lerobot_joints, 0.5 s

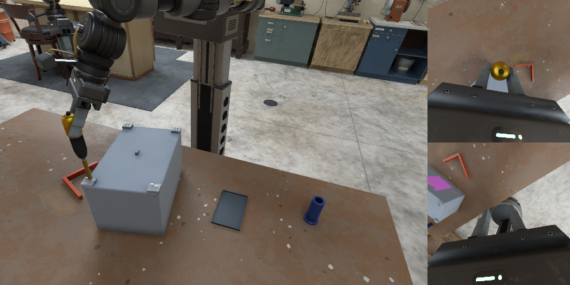R joints 110 58 -110 119 -69 8 -17, 468 -333 358, 11 21 -97, -19 -96 -23, 39. L joints 91 6 -88 26 -64 3 82, 798 164 363, 42 -22 -88, -47 -88 -1, 34. Torso joints 873. Base. Camera 1058 660 678, -72 -38 -58, -50 87 5
{"right_j1.pos": 109.5, "right_j2.pos": 58.5, "right_j3.pos": -110.0, "right_j4.pos": 119.3, "right_j5.pos": -68.7, "right_j6.pos": 7.8, "right_j7.pos": -16.9, "right_grip.pos": 36, "left_j1.pos": 91.2, "left_j2.pos": 6.2, "left_j3.pos": -87.9, "left_j4.pos": 25.5, "left_j5.pos": -64.5, "left_j6.pos": 2.5, "left_j7.pos": 81.7, "left_grip.pos": 31, "t1.pos": 872.8, "forward.pos": 0.0, "left.pos": 0.0, "turn_left.pos": 0.0}

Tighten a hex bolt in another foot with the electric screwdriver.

{"right_j1.pos": 109.6, "right_j2.pos": 58.3, "right_j3.pos": -110.0, "right_j4.pos": 119.0, "right_j5.pos": -68.8, "right_j6.pos": 8.1, "right_j7.pos": -17.0, "right_grip.pos": 36, "left_j1.pos": 90.1, "left_j2.pos": 4.7, "left_j3.pos": -82.8, "left_j4.pos": 20.7, "left_j5.pos": -65.5, "left_j6.pos": -0.8, "left_j7.pos": 76.4, "left_grip.pos": 0, "t1.pos": 871.6, "forward.pos": -0.1, "left.pos": 0.0, "turn_left.pos": 0.0}
